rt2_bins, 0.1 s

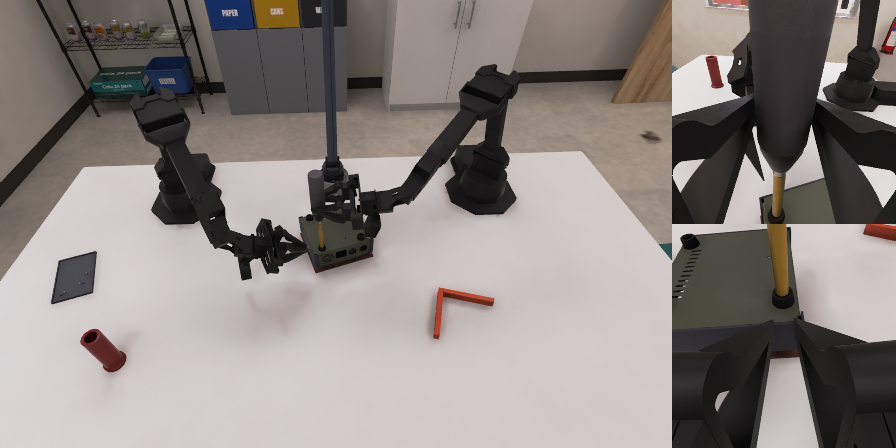R 352 -81 90, -25 82 -51, 96 29 0, 14. L 337 -37 224, -1 -99 -13, -100 1 0, 35. Camera 974 6 810, -70 0 -71, 2 100 -2

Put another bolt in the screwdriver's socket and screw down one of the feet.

0 128 128 128 128 128 128 202 128 128 128 128 128 128 160
